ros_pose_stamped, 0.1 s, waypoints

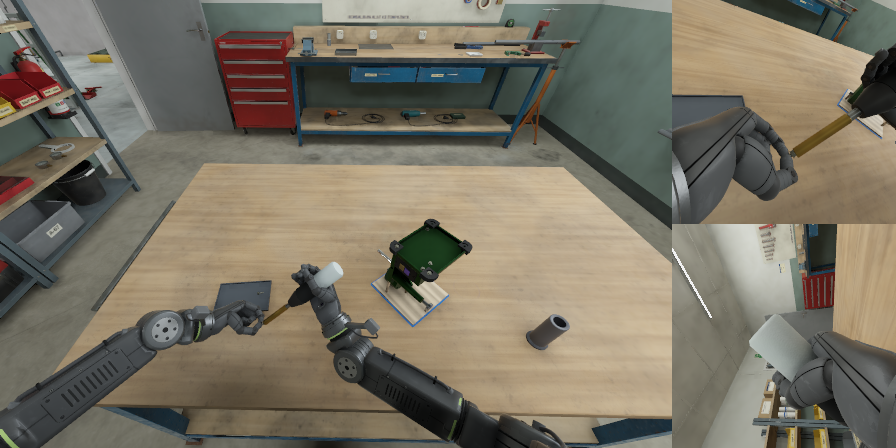R 454 69 229, 16 64 75, 97 3 -23, 0, tips 15 43 98, 17 45 104, 4 35 100, -11 40 102, -24 56 92. L 409 170 84, -20 -83 -53, -95 4 30, 0, tips 15 -33 90, 16 -44 91, 6 -37 54, -8 -36 48, -18 -34 44. Base. Camera 135 2 670, 72 0 -69, 0 -100 0
right_pose: {position: {x: 0.4542, y: 0.0691, z: 0.2294}, orientation: {x: -0.309, y: -0.165, z: -0.624, w: 0.698}}
right_gripper: {position: 0.0000}
right_thumb: {thumb_x: 0.0146, thumb_y: 0.0425, thumb_z: 0.0985}
right_index: {index_x: 0.0173, index_y: 0.0452, index_z: 0.1044}
right_middle: {middle_x: 0.0041, middle_y: 0.0353, middle_z: 0.1000}
right_ring: {ring_x: -0.0106, ring_y: 0.0402, ring_z: 0.1023}
right_little: {little_x: -0.0244, little_y: 0.0560, little_z: 0.0919}
left_pose: {position: {x: 0.4086, y: 0.1701, z: 0.0836}, orientation: {x: 0.655, y: -0.577, z: 0.226, w: 0.432}}
left_gripper: {position: 0.0000}
left_thumb: {thumb_x: 0.0153, thumb_y: -0.0331, thumb_z: 0.0903}
left_index: {index_x: 0.0158, index_y: -0.0444, index_z: 0.0911}
left_middle: {middle_x: 0.0055, middle_y: -0.0371, middle_z: 0.0538}
left_ring: {ring_x: -0.0085, ring_y: -0.0358, ring_z: 0.0484}
left_little: {little_x: -0.0179, little_y: -0.0343, little_z: 0.0442}
base: {forward: 0.0000, left: 0.0000, turn_left: 0.000}

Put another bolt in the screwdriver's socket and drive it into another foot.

right_pose: {position: {x: 0.4534, y: 0.0694, z: 0.2299}, orientation: {x: -0.310, y: -0.166, z: -0.624, w: 0.698}}
right_thumb: {thumb_x: 0.0217, thumb_y: 0.0675, thumb_z: 0.0805}
right_index: {index_x: 0.0163, index_y: 0.0174, index_z: 0.0874}
right_middle: {middle_x: 0.0041, middle_y: 0.0353, middle_z: 0.0993}
right_ring: {ring_x: -0.0104, ring_y: 0.0392, ring_z: 0.1019}
right_little: {little_x: -0.0241, little_y: 0.0555, little_z: 0.0919}
left_pose: {position: {x: 0.4076, y: 0.1702, z: 0.0844}, orientation: {x: 0.654, y: -0.577, z: 0.229, w: 0.432}}
left_thumb: {thumb_x: 0.0160, thumb_y: -0.0371, thumb_z: 0.0883}
left_index: {index_x: 0.0163, index_y: -0.0425, index_z: 0.0891}
left_middle: {middle_x: 0.0055, middle_y: -0.0372, middle_z: 0.0543}
left_ring: {ring_x: -0.0085, ring_y: -0.0359, ring_z: 0.0481}
left_little: {little_x: -0.0177, little_y: -0.0343, little_z: 0.0441}
base: {forward: 0.0000, left: 0.0009, turn_left: 0.000}
